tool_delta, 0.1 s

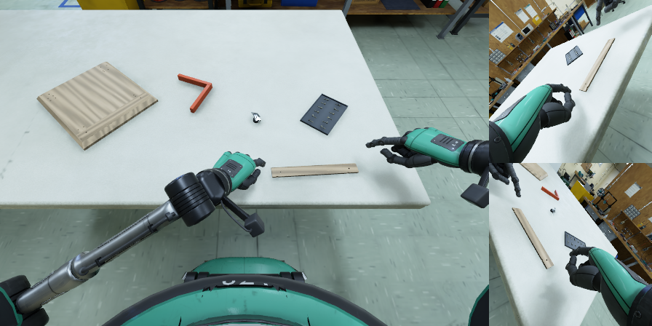R 358 435 253, -5 99 16, -54 -16 83, 0, tips 32 78 94, 29 110 122, 5 41 64, -10 38 58, -22 37 55. L 3 472 216, 9 99 14, -52 17 -84, 0, tips 32 -78 94, 28 -110 122, 5 -40 64, -10 -37 59, -22 -38 54. Base. Head 0 52. Camera 503, 0 87 50, 100 0 0

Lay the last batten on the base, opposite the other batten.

R497483500499503505500t500500500i499499500m500499501r500500500 L500500500i500500500m500500500r500500500l499500501 B500500500
